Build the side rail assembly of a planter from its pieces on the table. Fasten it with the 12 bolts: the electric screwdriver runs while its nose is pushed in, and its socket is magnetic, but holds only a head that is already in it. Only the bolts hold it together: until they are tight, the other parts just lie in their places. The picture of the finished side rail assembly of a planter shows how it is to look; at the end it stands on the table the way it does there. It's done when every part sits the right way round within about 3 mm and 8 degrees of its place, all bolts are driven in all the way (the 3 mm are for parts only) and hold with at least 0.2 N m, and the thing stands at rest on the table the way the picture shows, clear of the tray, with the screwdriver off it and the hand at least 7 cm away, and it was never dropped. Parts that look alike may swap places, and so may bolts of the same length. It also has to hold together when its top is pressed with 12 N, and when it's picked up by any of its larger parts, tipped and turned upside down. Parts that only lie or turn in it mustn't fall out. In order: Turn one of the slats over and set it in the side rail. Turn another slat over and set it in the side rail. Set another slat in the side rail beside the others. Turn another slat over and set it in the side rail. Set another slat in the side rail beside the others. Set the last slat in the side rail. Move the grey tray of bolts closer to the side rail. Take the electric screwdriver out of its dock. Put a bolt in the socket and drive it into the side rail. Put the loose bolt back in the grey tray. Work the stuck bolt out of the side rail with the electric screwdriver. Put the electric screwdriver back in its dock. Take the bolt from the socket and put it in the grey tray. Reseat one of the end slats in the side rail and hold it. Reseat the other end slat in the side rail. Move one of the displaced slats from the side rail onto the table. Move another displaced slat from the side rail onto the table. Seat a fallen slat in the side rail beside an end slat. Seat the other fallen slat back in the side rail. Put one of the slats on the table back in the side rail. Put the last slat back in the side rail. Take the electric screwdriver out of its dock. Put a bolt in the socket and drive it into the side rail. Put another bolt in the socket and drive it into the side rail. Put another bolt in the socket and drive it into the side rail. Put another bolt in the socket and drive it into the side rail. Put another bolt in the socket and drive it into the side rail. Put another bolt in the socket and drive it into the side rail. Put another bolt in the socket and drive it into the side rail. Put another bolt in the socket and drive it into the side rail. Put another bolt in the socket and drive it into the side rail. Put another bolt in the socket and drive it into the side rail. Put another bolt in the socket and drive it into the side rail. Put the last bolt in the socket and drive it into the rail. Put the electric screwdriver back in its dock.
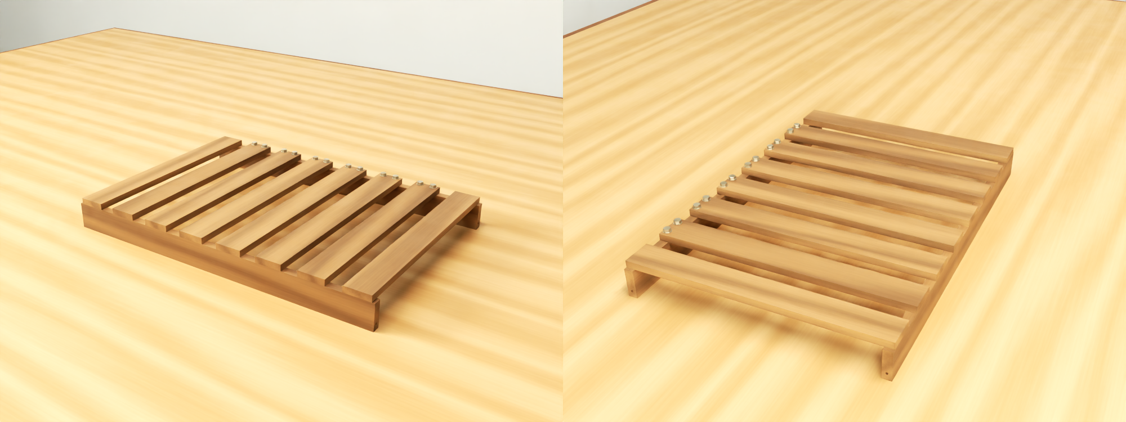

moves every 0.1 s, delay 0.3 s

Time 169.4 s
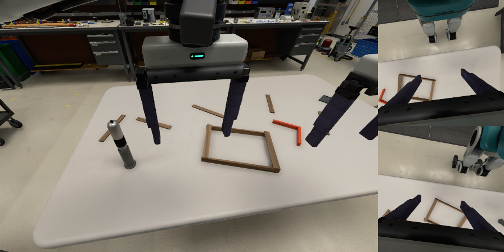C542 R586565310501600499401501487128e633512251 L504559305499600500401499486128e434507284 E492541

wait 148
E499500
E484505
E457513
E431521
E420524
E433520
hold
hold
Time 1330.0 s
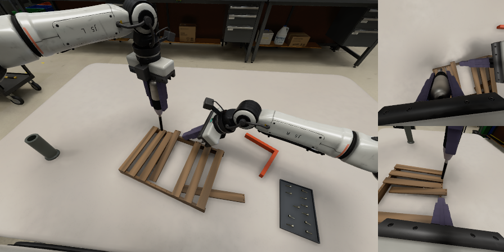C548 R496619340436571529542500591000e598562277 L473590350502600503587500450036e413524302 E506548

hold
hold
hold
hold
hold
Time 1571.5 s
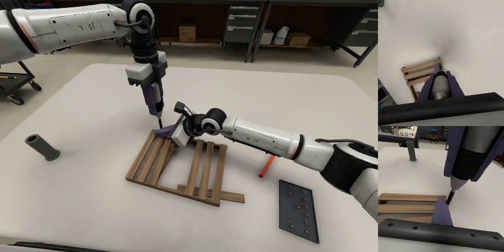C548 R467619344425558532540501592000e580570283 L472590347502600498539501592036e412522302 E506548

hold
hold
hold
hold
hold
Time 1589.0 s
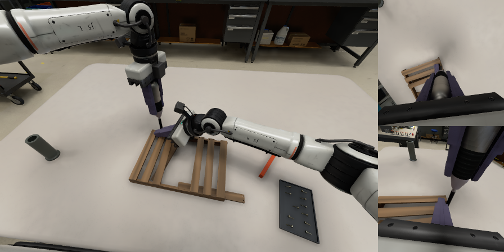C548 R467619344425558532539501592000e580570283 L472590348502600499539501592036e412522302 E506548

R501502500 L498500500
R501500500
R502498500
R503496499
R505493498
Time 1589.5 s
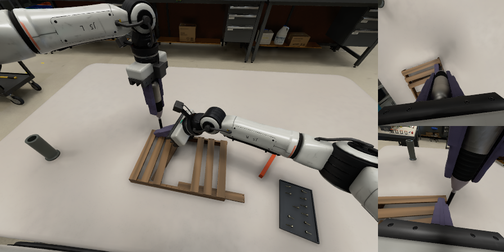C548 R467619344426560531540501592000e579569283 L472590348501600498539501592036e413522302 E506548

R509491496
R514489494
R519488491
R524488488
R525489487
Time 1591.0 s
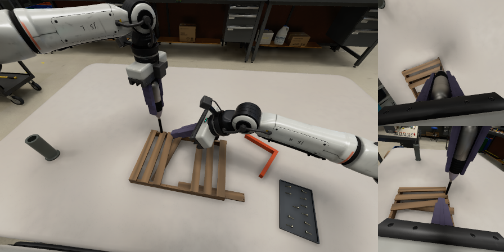C548 R485608334427561531540501592000e599564276 L471591348500600498539502592036e413522302 E506548

hold
hold
hold
hold
R500500500
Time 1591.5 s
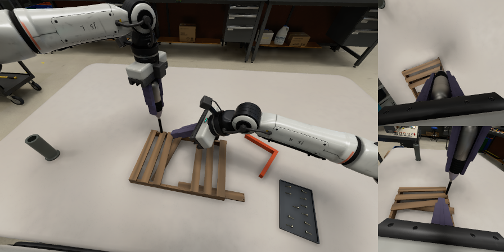C548 R485608334427561531540501592000e599564276 L471591348500600498539502592036e413522302 E506548

hold
hold
hold
hold
hold
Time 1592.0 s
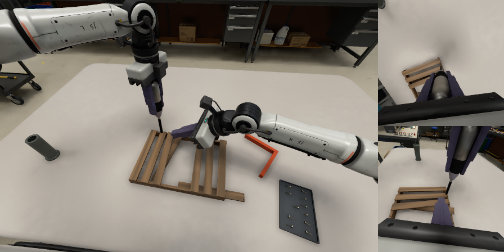C548 R485608334427561531540501592000e599564276 L471591348500600498539502592036e413522302 E506548

hold
hold
hold
hold
hold
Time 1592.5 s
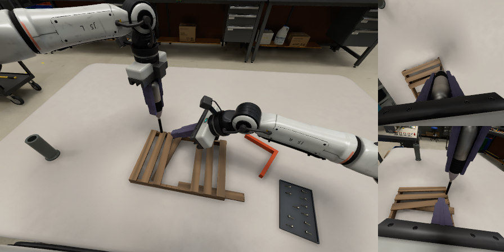C548 R485608334427561531540501592000e599564276 L471591348500600498539502592036e413522302 E506548

hold
hold
hold
hold
hold
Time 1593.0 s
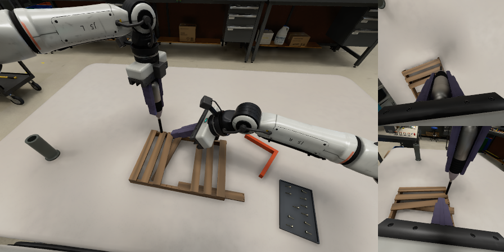C548 R485608334427561531540501592000e599564276 L471591348500600498539502592036e413522302 E506548

hold
hold
hold
hold
hold
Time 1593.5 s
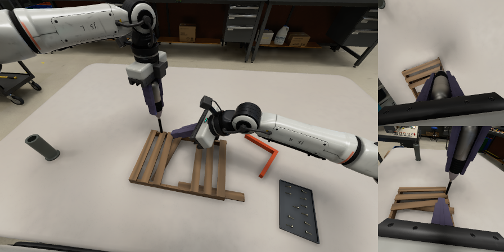C548 R485608334427561531540501592000e599564276 L471591348500600498539502592036e413522302 E506548

hold
hold
hold
hold
hold
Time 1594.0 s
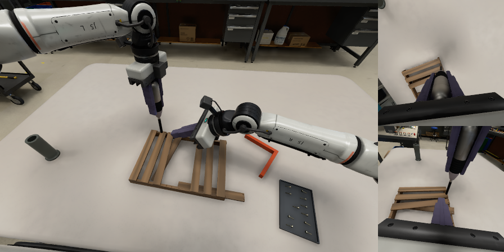C548 R485608334427561531540501592000e599564276 L471591348500600498539502592036e413522302 E506548

hold
hold
hold
hold
hold
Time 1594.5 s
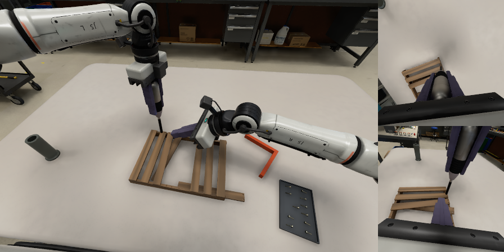C548 R485608334427561531540501592000e599564276 L471591348500600498539502592036e413522302 E506548

hold
hold
hold
hold
hold
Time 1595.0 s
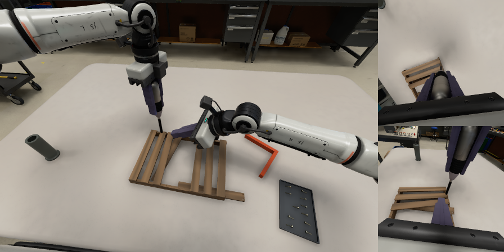C548 R485608334427561531540501592000e599564276 L471591348500600498539502592036e413522302 E506548

hold
hold
hold
hold
hold
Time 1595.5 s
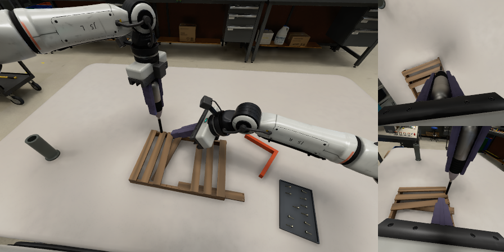C548 R485608334427561531540501592000e599564276 L471591348500600498539502592036e413522302 E506548

hold
hold
hold
hold
hold
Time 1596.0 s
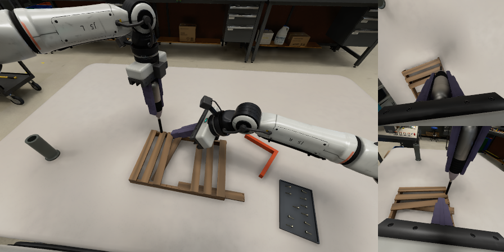C548 R485608334427561531540501592000e599564276 L471591348500600498539502592036e413522302 E506548

hold
hold
hold
hold
hold
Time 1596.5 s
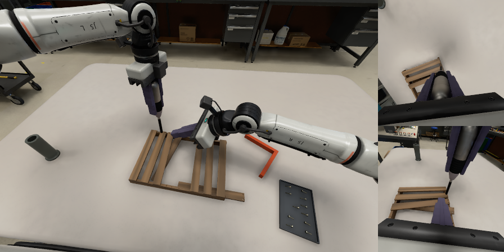C548 R485608334427561531540501592000e599564276 L471591348500600498539502592036e413522302 E506548

hold
hold
hold
hold
hold
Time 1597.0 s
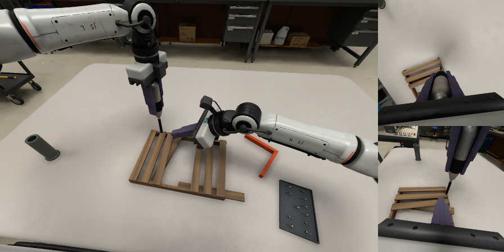C548 R485608334427561531540501592000e599564276 L471591348500600498539502592036e413522302 E506548

hold
hold
hold
hold
hold
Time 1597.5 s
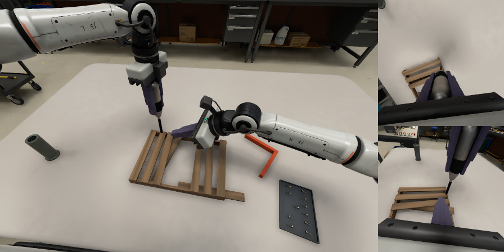C548 R485608334427561531540501592000e599564276 L471591348500600498539502592036e413522302 E506548

hold
hold
hold
hold
hold
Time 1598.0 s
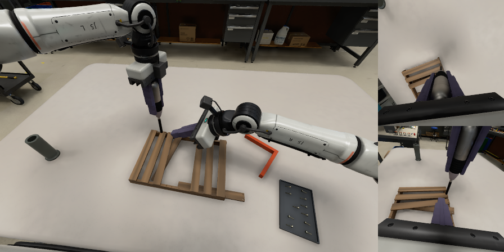C548 R485608334427561531540501592000e599564276 L471591348500600498539502592036e413522302 E506548

hold
hold
hold
hold
hold
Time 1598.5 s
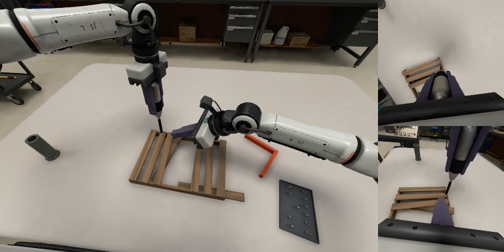C548 R485608334427561531540501592000e599564276 L471591348500600498539502592036e413522302 E506548

hold
hold
hold
hold
hold
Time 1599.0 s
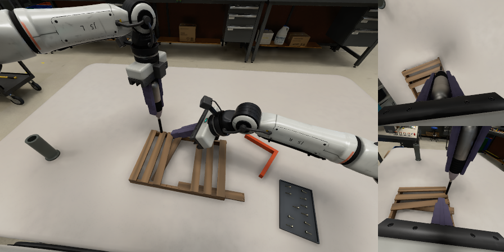C548 R485608334427561531540501592000e599564276 L471591348500600498539502592036e413522302 E506548

hold
hold
hold
hold
hold
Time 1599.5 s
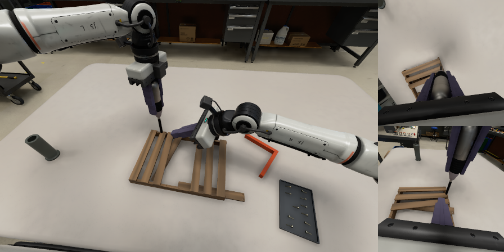C548 R485608334427561531540501592000e599564276 L471591348500600498539502592036e413522302 E506548

hold
hold
hold
hold
hold
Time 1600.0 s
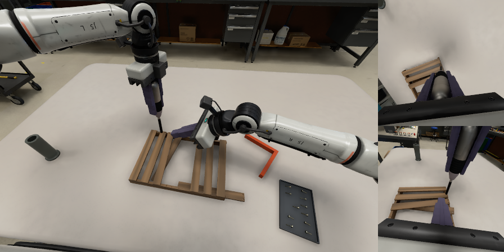C548 R485608334427561531540501592000e599564276 L471591348500600498539502592036e413522302 E506548

hold
hold
hold
hold
hold
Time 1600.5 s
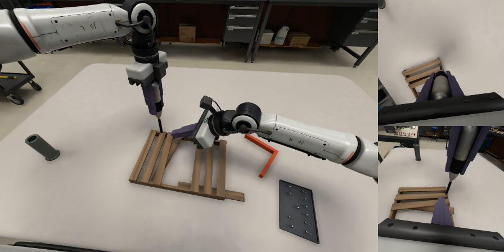C548 R485608334427561531540501592000e599564276 L471591348500600498539502592036e413522302 E506548

hold
hold
hold
hold
hold
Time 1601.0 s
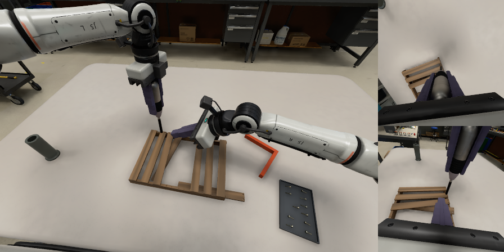C548 R485608334427561531540501592000e599564276 L471591348500600498539502592036e413522302 E506548

hold
hold
hold
hold
hold
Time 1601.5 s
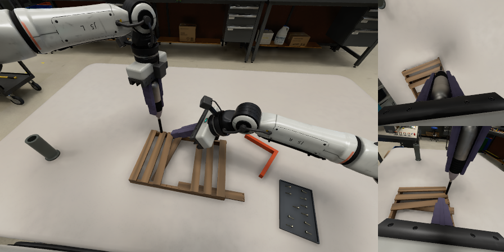C548 R485608334427561531540501592000e599564276 L471591348500600498539502592036e413522302 E506548

hold
hold
hold
hold
hold
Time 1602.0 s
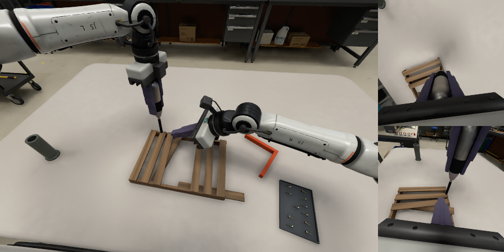C548 R485608334427561531540501592000e599564276 L471591348500600498539502592036e413522302 E506548

hold
hold
hold
hold
hold
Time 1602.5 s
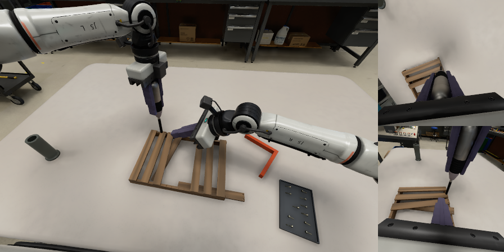C548 R485608334427561531540501592000e599564276 L471591348500600498539502592036e413522302 E506548

hold
hold
hold
hold
hold
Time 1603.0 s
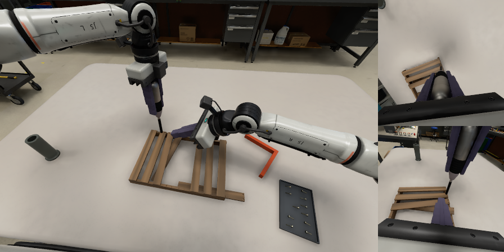C548 R485608334427561531540501592000e599564276 L471591348500600498539502592036e413522302 E506548

hold
hold
hold
hold
hold
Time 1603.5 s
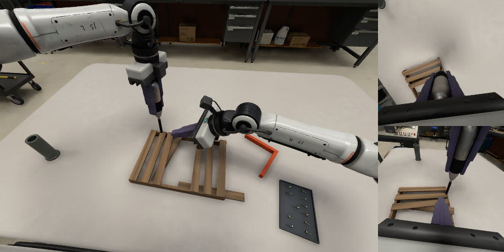C548 R485608334427561531540501592000e599564276 L471591348500600498539502592036e413522302 E506548

hold
hold
hold
hold
hold
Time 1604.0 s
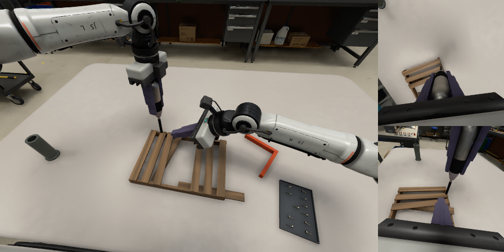C548 R485608334427561531540501592000e599564276 L471591348500600498539502592036e413522302 E506548

hold
hold
hold
hold
hold
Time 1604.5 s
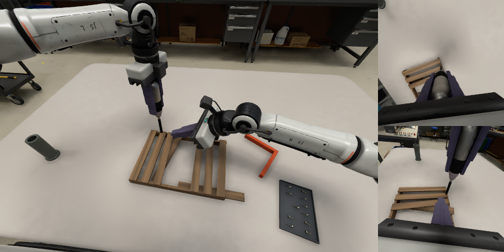C548 R486608334427561531540501592000e599564276 L471591348500600498539502592036e413522302 E506548

hold
hold
hold
hold
hold
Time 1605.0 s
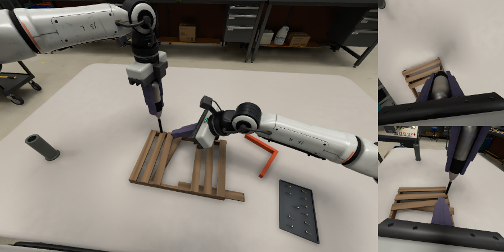C548 R485608334427561531540501592000e599564276 L471591348500600498539502592036e413522302 E506548

hold
hold
hold
hold
hold
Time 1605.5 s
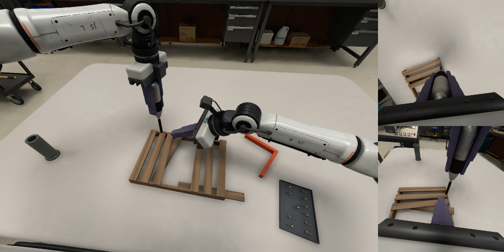C548 R486608334427561531540501592000e599564276 L471591348500600498539502592036e413522302 E506548

hold
hold
R499500498
R497501495500499499500 L500500500500499501500
R494502489499498498500e498496503 L500500500500497501500
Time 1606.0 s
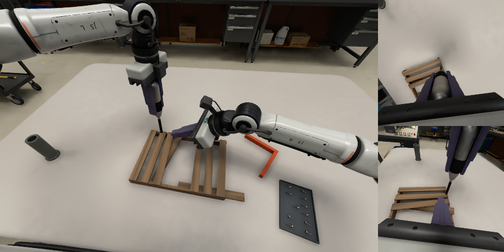C548 R485608334427561531540501592000e599564276 L471591348500600498539502592036e413522302 E506548

R489502482499497497500 L499500500500496500500
R484503476499496496500 L499500500500495500500
R480505471499495496500 L500500500500493501500
R480505469499494496500 L500500500500493501500
R480504468499494496500 L500500500500493501500
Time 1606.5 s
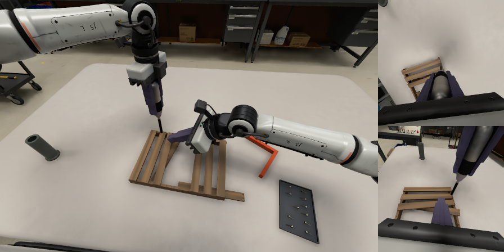C548 R482609328428563528537501593000e598563277 L471591348500600498535502594036e413522302 E506548

R480504468498494496500 L499500500500493500500
R480504468498494495500 L499500500500494500500
R481504470499495496500 L499500500500495501500
R483503474499495497500e483498508 L500500500500497501500
R486503479498496497500 L499500500500498501500
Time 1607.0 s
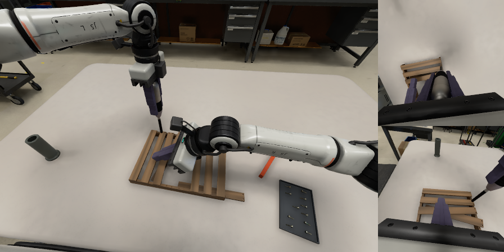C548 R471612311431570519526501596000e590565280 L471591348500600498523502597036e413522302 E506548

R490502486499497498500 L499500500
R495502491500498499500
hold
hold
hold
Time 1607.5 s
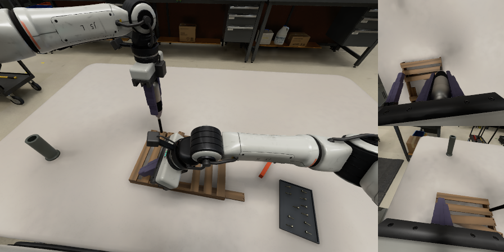C548 R463613300433573513519501598000e582565284 L471591348500600498518502598036e413522302 E506548

hold
hold
hold
hold
hold
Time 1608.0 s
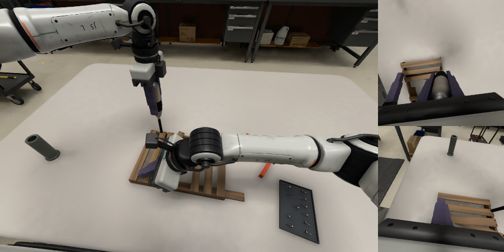C548 R463613299433573512519501598000e581565284 L471591348500600498518502598036e413522302 E506548

hold
hold
hold
hold
hold
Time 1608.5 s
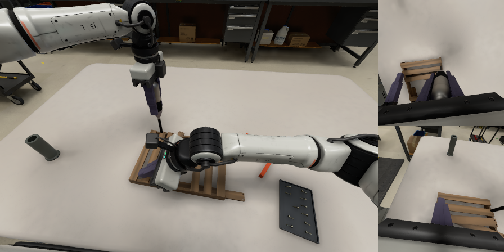C548 R463613299433573512519501598000e582565284 L471591348500600498518502598036e413522302 E506548

hold
hold
hold
hold
hold
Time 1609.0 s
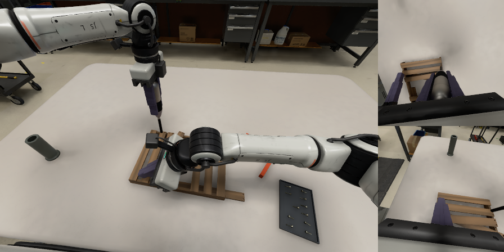C548 R463613299433573512519501598000e582565284 L471591348500600498518502598036e413522302 E506548

hold
hold
hold
hold
hold
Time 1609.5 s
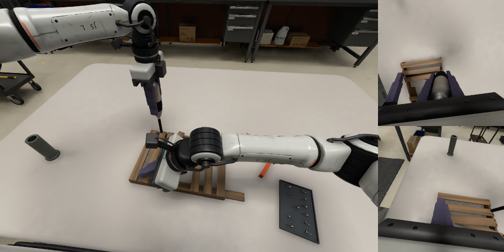C548 R463613299433573512519501598000e582565284 L471591348500600498518502598036e413522302 E506548

hold
hold
hold
hold
hold
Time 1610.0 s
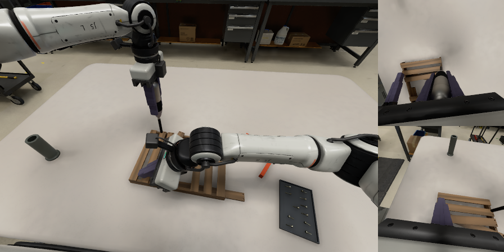C548 R463613299433573512519501598000e582565284 L471591348500600498518502598036e413522302 E506548

hold
hold
hold
hold
hold
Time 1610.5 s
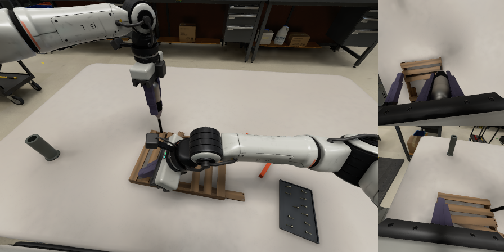C548 R463613299433573512519501598000e582565284 L471591348500600498518502598036e413522302 E506548

hold
hold
hold
hold
hold
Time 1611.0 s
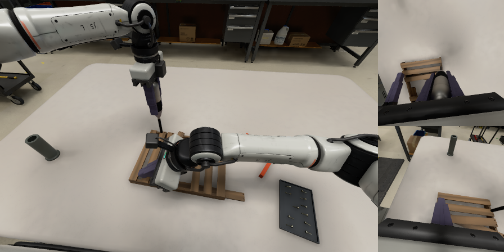C548 R463613299433573512519501598000e582565284 L471591348500600498518502598036e413522302 E506548

hold
hold
hold
hold
hold
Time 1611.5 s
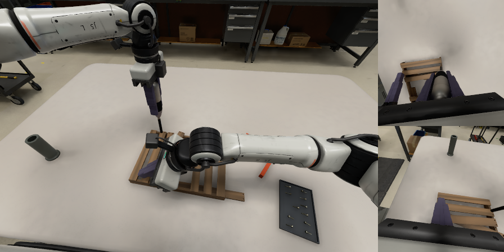C548 R463613299433573512519501598000e582565284 L471591348500600498518502598036e413522302 E506548

hold
hold
hold
hold
hold
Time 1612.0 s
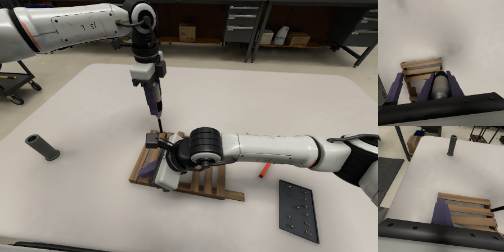C548 R463613299433573512519501598000e582565284 L471591348500600498518502598036e413522302 E506548

hold
hold
hold
hold
hold
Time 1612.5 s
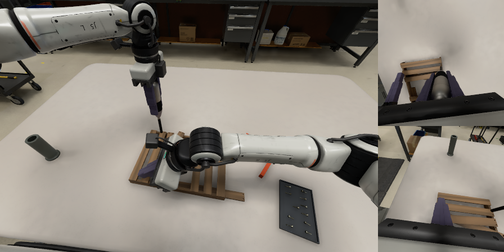C548 R463613299433573512519501598000e582565284 L471591348500600498518502598036e413522302 E506548

hold
hold
hold
hold
hold
